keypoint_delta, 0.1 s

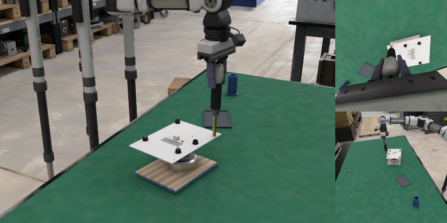R 131 397 1107, 3 100 1, -67 3 -74, 34. Base. Camera 670, 0 40 92, 100 1 0

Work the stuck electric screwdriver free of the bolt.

R501501496491500498505500514 B500500500
